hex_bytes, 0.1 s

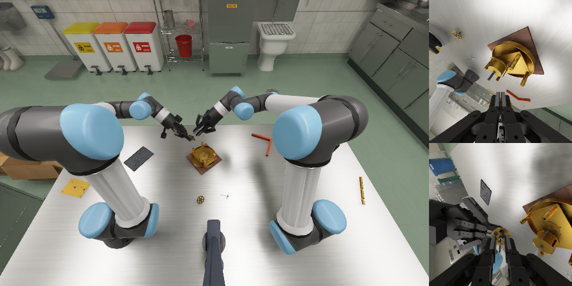R -87 674 580, -73 57 -39, 66 74 -14, 15. L -141 696 556, 72 61 -34, -2 50 87, 1. Camera 856, 0 80 60, 100 0 0

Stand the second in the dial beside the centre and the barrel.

800800800800800800FFF800800800800800800FFF
